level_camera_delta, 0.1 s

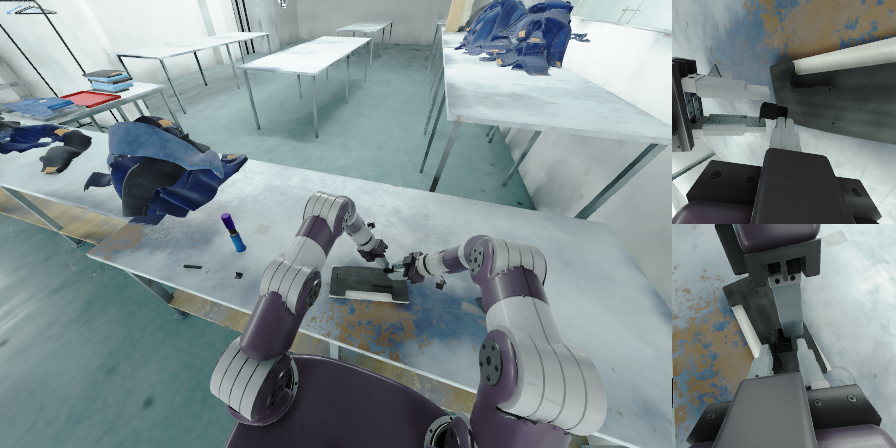R 215 711 455, -54 77 34, 41 -11 90, 36. L 186 718 488, 57 80 -16, -71 58 40, 0. Base. Camera 835, 0 71 70, 100 0 0

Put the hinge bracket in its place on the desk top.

R503495498500500500502 L501500500500500500501 B500500500
